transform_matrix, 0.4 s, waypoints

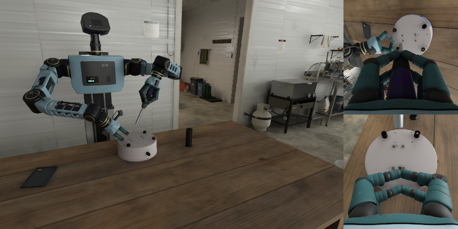R 465 68 884, -14 68 -72, 98 19 -1, 0, tips 19 -5 108, 19 5 108, -19 5 108, -19 -5 108. L 439 191 1059, 9 -46 -89, -2 89 -46, 2, tips 19 9 128, 19 -9 129, -19 -7 128, -19 8 129. Base. Camera 1443 -146 1320, -86 42 -30, 43 90 2
right matrix: -0.131 0.982 -0.138 0.465 0.706 0.190 0.682 0.068 0.696 -0.009 -0.718 0.884; gripper: 0.000; thumb: 0.019 -0.005 0.108; index: 0.019 0.005 0.108; middle: -0.019 0.005 0.108; ring: -0.019 -0.005 0.108
left matrix: -0.996 -0.015 0.092 0.439 -0.055 0.888 -0.456 0.191 -0.075 -0.459 -0.885 1.059; gripper: 0.002; thumb: 0.019 0.009 0.128; index: 0.019 -0.009 0.129; middle: -0.019 -0.007 0.128; ring: -0.019 0.008 0.129
base: 0.000 0.000 0.000

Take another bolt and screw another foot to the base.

right matrix: -0.105 0.981 -0.161 0.463 0.566 0.192 0.802 0.078 0.818 -0.007 -0.576 0.890; thumb: 0.019 0.003 0.101; index: 0.019 -0.009 0.095; middle: -0.019 -0.009 0.095; ring: -0.019 0.010 0.094
left matrix: -0.994 -0.015 0.112 0.441 -0.076 0.823 -0.563 0.181 -0.084 -0.568 -0.819 1.055; gripper: 0.000; thumb: 0.018 -0.003 0.122; index: 0.019 0.012 0.117; middle: -0.019 0.012 0.117; ring: -0.019 -0.013 0.117
